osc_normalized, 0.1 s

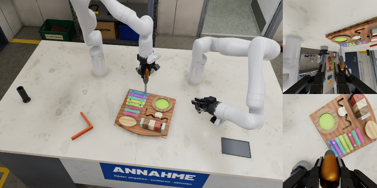R 254 11 205, 1 3 -100, 77 -64 -1, 34. L 401 300 170, -64 -64 -42, 71 -71 0, 20. Camera 1191 87 1103, -65 -7 -75, -11 99 0

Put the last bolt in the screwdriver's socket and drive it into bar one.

[0.000, 0.000, 0.000, 0.000, 0.000, 0.000, 1.00, 0.000, 0.000, 0.000, 0.000, 0.000, 0.000, 0.53]
